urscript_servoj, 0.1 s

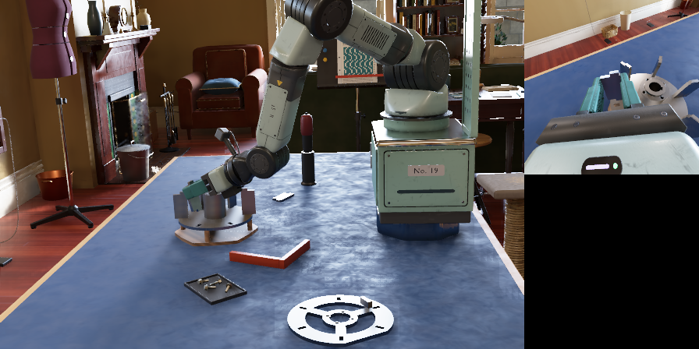R joints -54 62 -24 118 -116 46 2, 510 96 131, 83 -39 -40, -39 -91 9, 33. Camera 162 1527 528, 13 -96 -25, -99 -12 -5
servoj([-0.9511, 1.0817, -0.4250, 2.0583, -2.0258, 0.7961, 0.0418])
rq_move(167)

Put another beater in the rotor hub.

servoj([-0.9418, 1.1541, -0.4056, 2.0362, -2.0822, 0.8581, 0.1176])
rq_move(254)
